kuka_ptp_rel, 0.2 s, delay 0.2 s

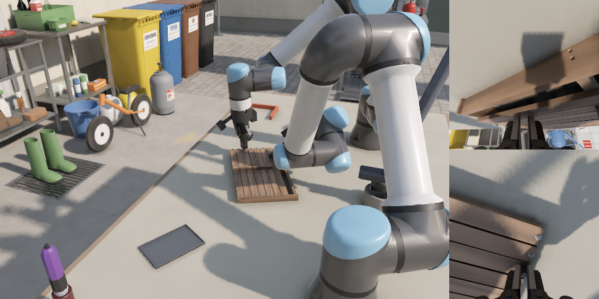R joints 20 18 115 128 95 -25, 489 -141 816, -5 -11 -99, 71 -70 4, 6. L joints 60 35 121 194 121 34, 360 -110 811, 71 -20 -68, 26 97 -1, 8. Camera 72 1046 1454, 34 -82 -47, -93 -38 -2

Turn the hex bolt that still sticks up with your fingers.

R: PTP_REL {A1 0.02, A2 -0.04, A3 0.04, A4 -0.10, A5 -0.05, A6 -7.73}
R: GRIP(0.0)
L: GRIP(8.5)
